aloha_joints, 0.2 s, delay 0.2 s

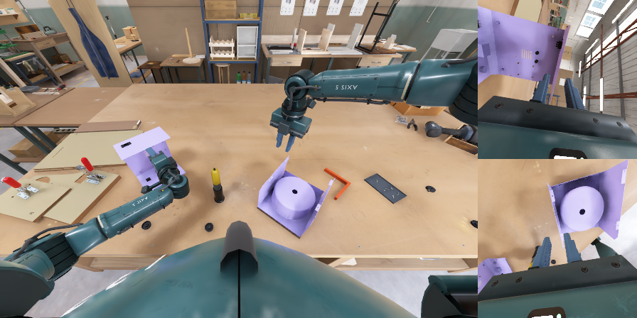R joints 105 28 -116 82 -74 74 88, 531 -157 290, 1 0 -100, -64 -77 0, 26. L joints 29 36 -57 93 -46 -90 -172, 551 338 229, 72 69 0, 0 0 100, 30. Torso joints 491. Base. Head 0 46. Camera 110 0 660, 69 0 -72, 0 -100 0
[0.509, 0.624, -1.002, 1.618, -0.804, -1.568, -3.009, 0.27, 1.841, 0.496, -2.019, 1.434, -1.287, 1.295, 1.542, 0.23, 0.491, 0.000, 0.000, 0.000, 0.001, 0.803]

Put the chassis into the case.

[0.580, 0.627, -0.977, 1.451, -0.769, -1.415, -2.953, 0.16, 1.841, 0.496, -2.019, 1.434, -1.287, 1.295, 1.542, 0.23, 0.491, 0.000, 0.000, 0.000, 0.002, 0.801]
